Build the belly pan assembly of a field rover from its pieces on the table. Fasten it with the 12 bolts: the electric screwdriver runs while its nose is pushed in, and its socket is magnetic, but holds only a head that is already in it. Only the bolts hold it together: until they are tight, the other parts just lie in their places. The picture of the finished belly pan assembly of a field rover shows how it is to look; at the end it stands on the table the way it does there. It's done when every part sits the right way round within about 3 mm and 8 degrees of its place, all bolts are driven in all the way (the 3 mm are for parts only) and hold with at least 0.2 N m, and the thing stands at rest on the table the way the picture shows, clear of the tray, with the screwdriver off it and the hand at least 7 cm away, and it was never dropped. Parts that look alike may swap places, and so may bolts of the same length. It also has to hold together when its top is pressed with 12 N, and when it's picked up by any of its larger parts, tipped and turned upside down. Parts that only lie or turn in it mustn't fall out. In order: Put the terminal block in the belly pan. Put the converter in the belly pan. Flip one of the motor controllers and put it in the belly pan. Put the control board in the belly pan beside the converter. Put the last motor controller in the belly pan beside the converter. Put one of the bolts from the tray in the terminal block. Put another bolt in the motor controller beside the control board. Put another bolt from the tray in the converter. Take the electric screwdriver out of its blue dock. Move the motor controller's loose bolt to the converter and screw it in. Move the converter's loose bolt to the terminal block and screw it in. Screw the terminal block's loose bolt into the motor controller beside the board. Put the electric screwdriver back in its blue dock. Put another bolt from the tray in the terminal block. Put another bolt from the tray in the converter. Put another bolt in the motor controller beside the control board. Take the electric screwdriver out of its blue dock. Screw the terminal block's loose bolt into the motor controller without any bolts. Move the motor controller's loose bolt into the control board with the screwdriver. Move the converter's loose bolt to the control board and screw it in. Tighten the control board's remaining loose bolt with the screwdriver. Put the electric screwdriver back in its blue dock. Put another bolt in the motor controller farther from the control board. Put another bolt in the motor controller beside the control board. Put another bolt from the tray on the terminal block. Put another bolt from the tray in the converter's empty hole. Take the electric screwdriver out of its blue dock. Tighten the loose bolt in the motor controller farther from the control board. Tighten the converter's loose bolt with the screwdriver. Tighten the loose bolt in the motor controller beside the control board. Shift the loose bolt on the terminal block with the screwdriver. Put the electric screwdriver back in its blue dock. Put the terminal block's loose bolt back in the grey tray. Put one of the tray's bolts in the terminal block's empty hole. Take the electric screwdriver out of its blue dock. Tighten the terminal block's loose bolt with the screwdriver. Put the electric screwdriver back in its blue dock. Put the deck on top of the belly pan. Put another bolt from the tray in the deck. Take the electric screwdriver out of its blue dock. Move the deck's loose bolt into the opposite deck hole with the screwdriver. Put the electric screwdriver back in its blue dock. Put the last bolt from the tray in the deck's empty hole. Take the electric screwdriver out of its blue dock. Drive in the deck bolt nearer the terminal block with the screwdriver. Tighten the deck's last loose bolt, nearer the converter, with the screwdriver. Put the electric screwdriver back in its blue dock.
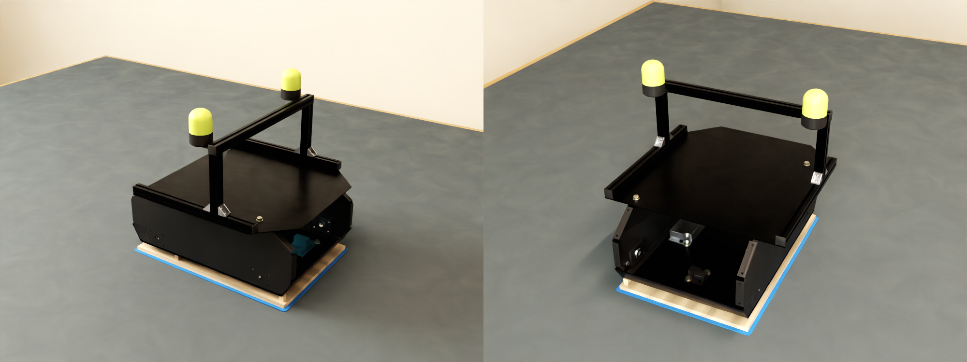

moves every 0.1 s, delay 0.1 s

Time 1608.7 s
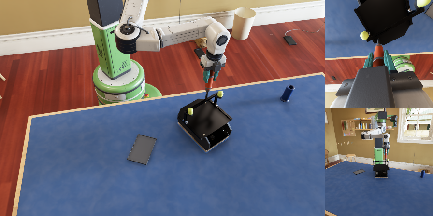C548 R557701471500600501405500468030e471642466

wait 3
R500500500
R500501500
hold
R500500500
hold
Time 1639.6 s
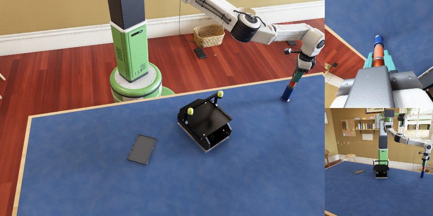C548 R672725500500600501471501404030e589647493

hold
hold
R500500500
hold
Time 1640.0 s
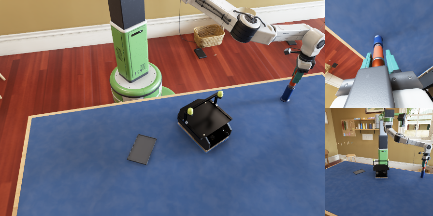C548 R672725500500600500470500404045e588647492

hold
hold
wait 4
R500495501
R499486501
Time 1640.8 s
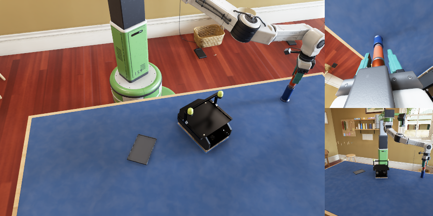C548 R672725500500600500471500404050e589647493

R499474500
R500464499
R501459499e499477491
R500460500
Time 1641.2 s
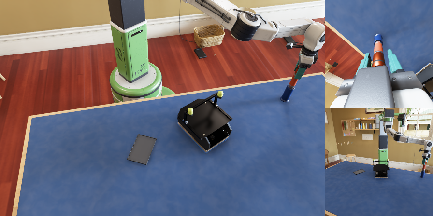C548 R672713500500600500471500404050e588640489

R499466500
R499475500
R499484500
R499492500
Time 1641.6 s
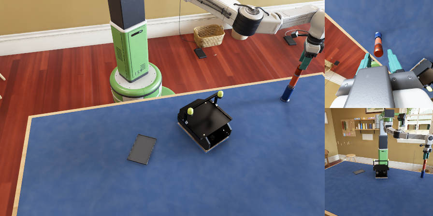C548 R672700500500600500471500404050e587635487

hold
hold
hold
hold
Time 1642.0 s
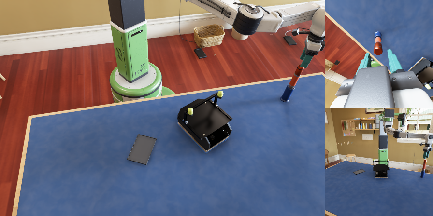C548 R672699500500600500471500404050e587635486

hold
hold
hold
hold
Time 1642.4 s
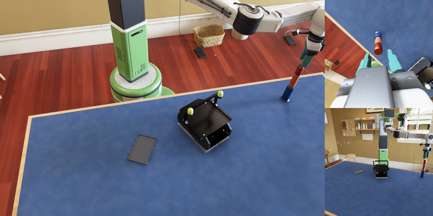C548 R672699500500600500471500404050e587635486

hold
hold
hold
hold
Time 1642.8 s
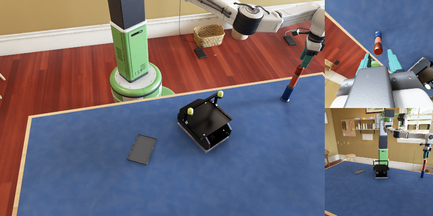C548 R672699500500600500471500404050e587635486

done
